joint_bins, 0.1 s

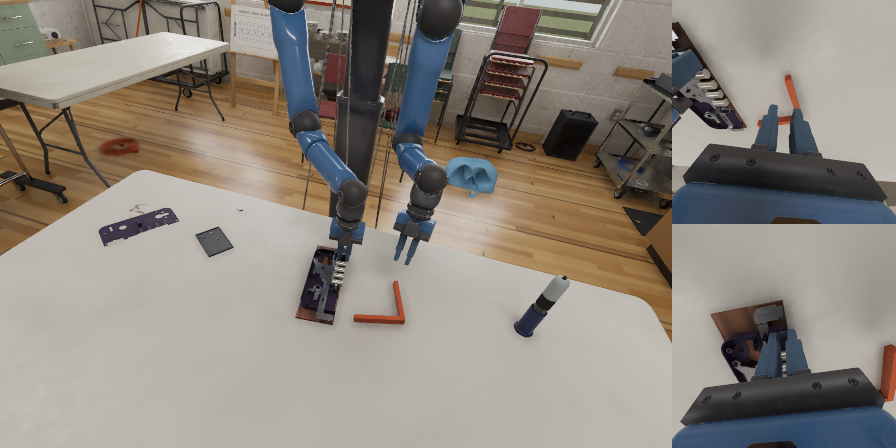R joints -44 21 67 -1 -87 37, 426 120 31, 2 0 -100, -13 99 0, 12. L joints 16 -6 113 9 -89 -24, 456 287 114, 33 -6 -94, 17 99 -1, 20. Torso joints 727. Base. Camera 1112 247 724, -75 -18 -64, -30 95 8

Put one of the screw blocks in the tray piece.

128 128 128 128 128 128 73 128 128 128 128 128 128 54 128 128 128 128
